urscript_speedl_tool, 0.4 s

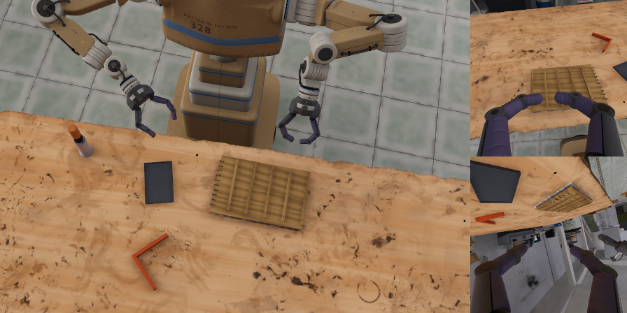R -197 1563 723, 64 28 -71, 77 -27 58, 70, tips 0 -44 145, 0 43 145. L 220 1511 641, -18 67 -72, -97 0 25, 17, tips 0 17 130, 0 -16 130. Base. Camera 1742, 2 93 37, 100 -2 0

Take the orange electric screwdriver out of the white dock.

speedl(in_tool([-0.008, -0.018, -0.007, 0.00, -0.17, 0.69]), a=5) # right
rq_move(113) # right
set_thumb([0.000, 0.000, 0.000]) # right
set_index([0.000, 0.000, 0.000]) # right
speedl(in_tool([0.000, 0.000, 0.000, 0.00, 0.00, 0.00]), a=5) # left
rq_move(221) # left
set_thumb([0.000, 0.000, 0.000]) # left
set_index([0.000, 0.000, 0.000]) # left
set_base([0.000, 0.000, 0.000])
